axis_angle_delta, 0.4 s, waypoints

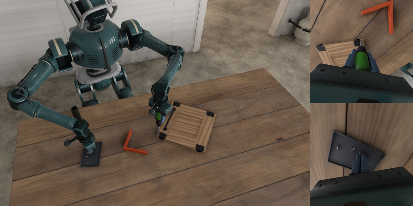R 457 -257 775, 0 0 -100, -98 -21 0, 2. L 553 112 929, 0 -2 -100, -95 -31 1, 32. Base. Camera 1191 -274 1847, -59 33 -73, 49 87 0

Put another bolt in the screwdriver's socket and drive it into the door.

right position: 0.0 0.3 1.9; rotation: 0.20 -0.12 0.97 4.3; gripper: 0.0
left position: -0.1 -0.3 -0.9; rotation: 0.90 -0.43 -0.03 0.7; gripper: 0.0
base: 0.0 0.0 0.0
